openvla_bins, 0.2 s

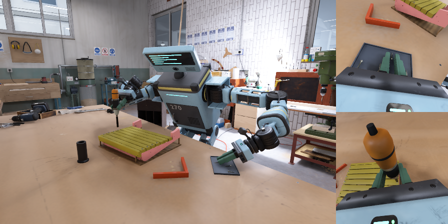R -282 -27 1032, -40 71 -57, -87 -10 49, 35. L 223 204 806, -86 48 18, 8 -22 97, 13. Base. Camera 1153, 0 -98 -22

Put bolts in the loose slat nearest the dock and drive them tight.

128 128 128 128 128 128 0 128 128 128 128 128 128 30 128 128 128
